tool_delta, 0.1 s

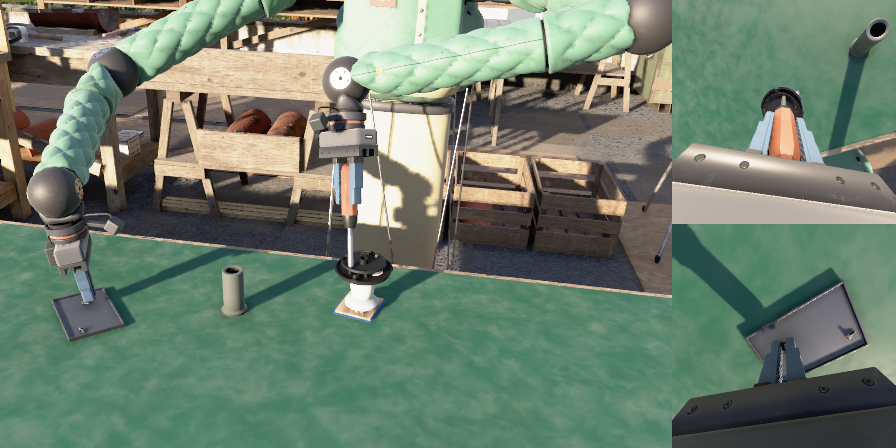R -446 641 1043, 13 99 4, 26 0 -97, 7. L 35 451 1081, 4 93 -36, -63 30 72, 29. Base. Camera 668, 1 42 91, 100 -3 0

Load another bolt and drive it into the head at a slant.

R500500500500500500501 L495510499510506500471 B500500500
